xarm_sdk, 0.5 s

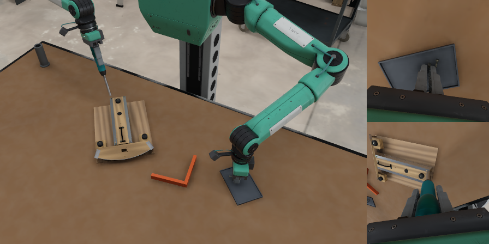R 405 -188 210, 17 30 -94, -47 -81 -34, 34. L 534 469 17, 1 0 -100, -92 -40 -1, 5. Base. Camera 1224 630 1034, -60 -33 -73, -47 88 0
right.set_servo_cartesian([405.2, -188.4, 209.7, -159.9, 0.2, -29.9])
right.set_gripper_position(263)
left.set_servo_cartesian([533.6, 468.8, 16.7, -179.7, -0.3, -66.6])
left.set_gripper_position(41)
base.move(0.0, 0.0, 0.0)

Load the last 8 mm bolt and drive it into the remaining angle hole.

right.set_servo_cartesian([405.1, -188.5, 210.6, -159.9, 0.1, -29.9])
right.set_gripper_position(9)
left.set_servo_cartesian([533.3, 469.0, 14.9, -179.7, -0.3, -66.6])
left.set_gripper_position(59)
